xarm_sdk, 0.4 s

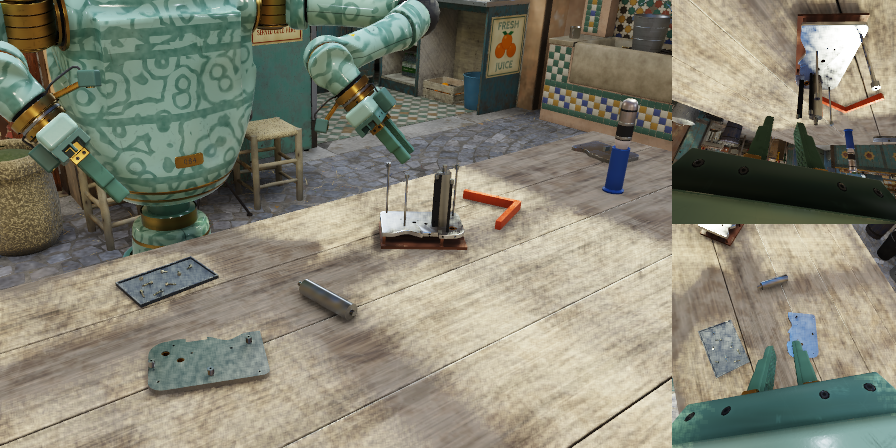R 457 -230 226, 38 52 -77, 92 -17 34, 24. L 486 274 197, 50 45 -74, -64 77 3, 30. Base. Camera 1296 -453 553, -74 53 -42, 58 82 0
right.set_servo_cartesian([456.7, -229.9, 225.8, 155.8, -32.9, 93.1])
right.set_gripper_position(185)
left.set_servo_cartesian([486.3, 274.3, 197.3, 177.6, 42.5, -141.8])
left.set_gripper_position(229)
base.move(0.0, 0.0, 0.0)

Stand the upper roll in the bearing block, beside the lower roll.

right.set_servo_cartesian([456.7, -229.9, 225.9, 155.8, -33.0, 93.1])
left.set_servo_cartesian([488.5, 172.6, 167.1, 177.3, 37.9, -153.8])
base.move(0.1, -0.2, 0.0)
